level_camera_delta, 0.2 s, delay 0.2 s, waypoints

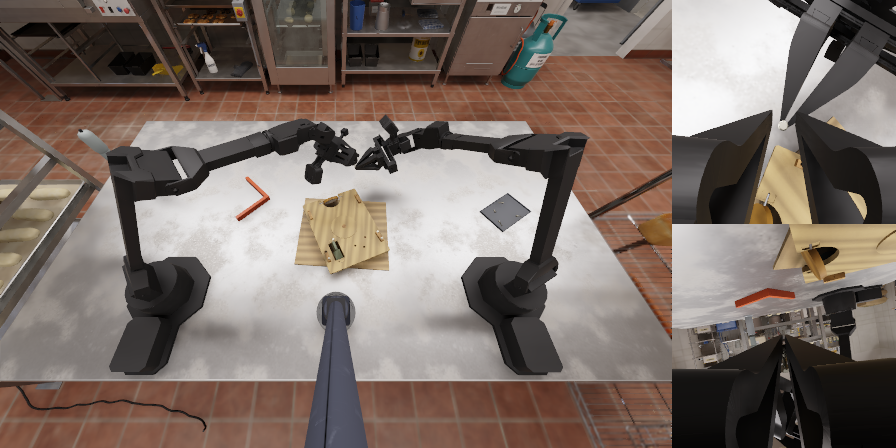R 71 528 520, -91 34 -24, 21 -13 -97, 2. L 51 502 516, 58 76 28, 65 -23 -73, 15. Head 0 60. Camera 1412, 0 87 50, 100 0 0

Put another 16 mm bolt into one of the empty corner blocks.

R501501499500501499498 L501506501500500501501 E499500
